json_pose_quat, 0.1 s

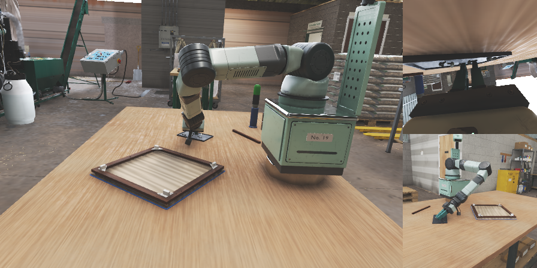R 352 -394 21, -4 -84 -54, 100 -4 0, 13. Camera 373 879 396, -4 -96 -29, -100 3 5
{"arm": {"position": [0.352, -0.394, 0.021], "rotation": [0.332, 0.632, 0.607, -0.349], "gripper": 0.013}}

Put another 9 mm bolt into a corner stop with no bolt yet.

{"arm": {"rotation": [0.332, 0.631, 0.609, -0.348]}}
